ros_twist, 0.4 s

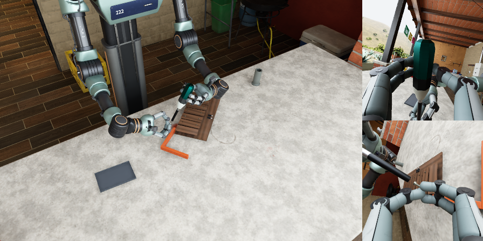R 518 -75 102, 9 92 -39, 48 -38 -79, 0, tips 0 -5 128, 12 4 130, -12 4 129. L 546 -7 260, 19 -89 41, -97 -11 21, 27, tips 0 23 145, 12 -21 147, -12 -22 146. Base. Camera 1252 -496 964, -59 39 -70, 55 84 0

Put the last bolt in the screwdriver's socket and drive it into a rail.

right_twist: {linear: {x: 0.004, y: 0.004, z: 0.012}, angular: {x: 0.00, y: 0.00, z: 0.00}}
right_gripper: {position: 0.000}
right_thumb: {thumb_x: 0.000, thumb_y: 0.000, thumb_z: 0.000}
right_index: {index_x: 0.000, index_y: 0.000, index_z: 0.000}
right_middle: {middle_x: 0.000, middle_y: 0.000, middle_z: 0.000}
left_twist: {linear: {x: 0.000, y: 0.000, z: 0.000}, angular: {x: 0.00, y: 0.00, z: 0.00}}
left_gripper: {position: 0.012}
left_thumb: {thumb_x: 0.000, thumb_y: 0.000, thumb_z: 0.000}
left_index: {index_x: 0.000, index_y: 0.000, index_z: 0.000}
left_middle: {middle_x: 0.000, middle_y: 0.000, middle_z: 0.000}
cmd_vel: {linear: {x: 0.000, y: 0.000}, angular: {z: 0.000}}
